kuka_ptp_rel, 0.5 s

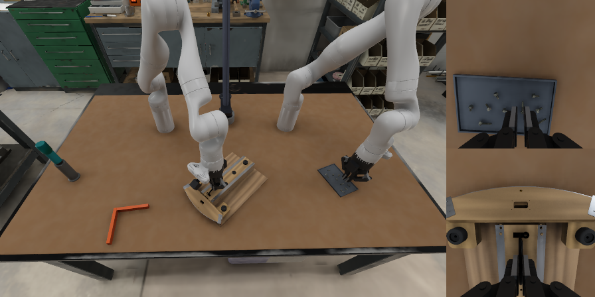R joints 38 39 9 94 -9 46 -71, 479 -57 88, 1 2 -100, -72 -69 -2, 4. L joints -33 36 -11 113 12 33 80, 429 502 55, 0 0 -100, 91 41 0, 8. Camera 879 -33 772, -65 1 -76, 2 100 0

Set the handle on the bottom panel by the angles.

R: PTP_REL {A1 -0.17, A2 0.35, A3 -0.08, A4 0.17, A5 -0.07, A6 -0.52, A7 0.18}
R: GRIP(0.4)
L: GRIP(8.9)
